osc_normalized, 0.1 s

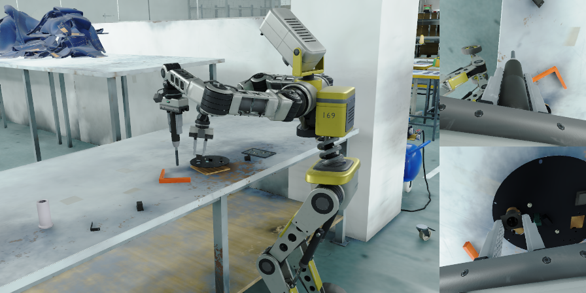R 560 -34 63, 7 17 -98, -87 -48 -15, 31. L 420 350 273, 0 -2 -100, 95 -30 1, 31. Base. Camera -473 1649 649, 46 -84 -27, -88 -47 -3

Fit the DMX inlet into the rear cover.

[-0.001, 0.004, -0.009, 0.000, 0.000, 0.000, 0.99, 0.000, 0.000, 0.000, 0.000, 0.000, 0.000, 1.00, 0.000, 0.000, 0.000]
